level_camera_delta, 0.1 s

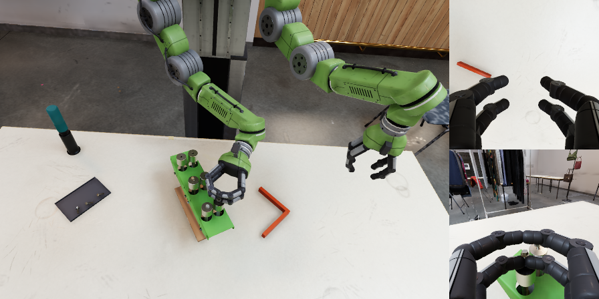R 26 628 375, -39 19 -90, -92 0 40, 0, tips 18 -6 129, 18 5 129, -18 8 130, -18 -6 130. L 426 573 463, 0 100 0, 93 0 -37, 42, tips 18 29 147, 18 -29 147, -18 -29 146, -18 29 147. Base. Camera 1591, 5 75 66, 100 -7 0

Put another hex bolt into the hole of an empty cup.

R501502500t500506496i500490493m500487492r500512492 L500500500500500500499t500499500i500500500m500499500r500501500 B500500500
